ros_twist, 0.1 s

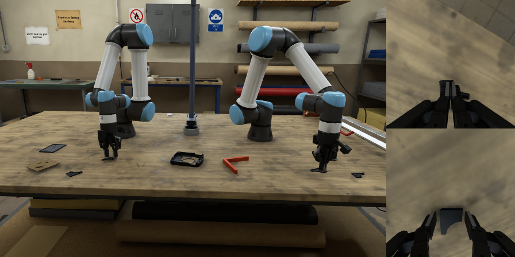R 428 -370 790, 13 5 -99, 46 88 10, 50. L 589 562 822, 0 0 -100, 45 -89 0, 1. Camera 1589 67 1260, -96 -3 -28, -4 100 1

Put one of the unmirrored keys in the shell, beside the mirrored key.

right_twist: {linear: {x: 0.008, y: 0.001, z: -0.009}, angular: {x: 0.00, y: 0.00, z: 0.00}}
right_gripper: {position: 0.050}
left_twist: {linear: {x: 0.000, y: 0.000, z: 0.000}, angular: {x: 0.00, y: 0.00, z: 0.00}}
left_gripper: {position: 0.000}
